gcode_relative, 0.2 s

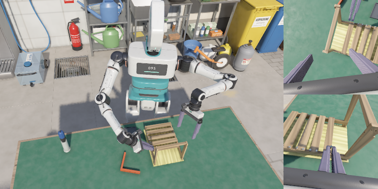R 514 32 96, -18 71 -68, 97 26 1, 6. L 489 234 280, 29 -12 -95, -77 -62 -16, 116. Base. Camera 1306 -53 1395, -71 0 -71, -5 100 4

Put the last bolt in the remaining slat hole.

T1 G91 G1 X0.1 Y0.6 Z-11.0 A0.0 B0.1 C-0.2 S0.1
